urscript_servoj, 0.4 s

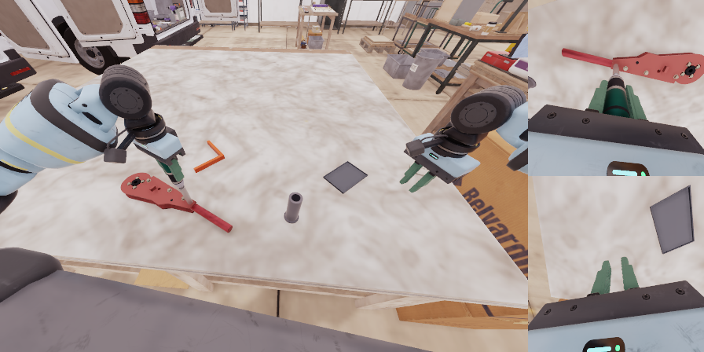R joints 125 52 -96 92 94 -88 98, 553 -319 153, 0 1 -100, 85 53 0, 19. L joints 97 57 -57 114 85 -108 32, 463 300 175, 0 0 -100, 36 93 0, 30. Torso joints 379. Base. Head 10 49. Camera 200 13 518, 65 11 -76, 17 -98 0
servoj([2.1760, 0.9001, -1.6816, 1.5995, 1.6367, -1.5365, 1.7093]) # right
rq_move(210) # right
servoj([1.6961, 0.9894, -0.9903, 1.9924, 1.4788, -1.8870, 0.5642]) # left
rq_move(185) # left
set_torso([0.379])
set_base([0.000, 0.000, 0.0000])
set_head([0.1734, 0.8571])

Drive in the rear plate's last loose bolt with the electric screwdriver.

servoj([2.1759, 0.8975, -1.6816, 1.5958, 1.6370, -1.5370, 1.7082]) # right
servoj([1.6855, 0.9906, -0.9954, 1.9905, 1.4708, -1.8759, 0.5530]) # left
rq_move(255) # left
set_base([0.000, 0.000, 0.0002])
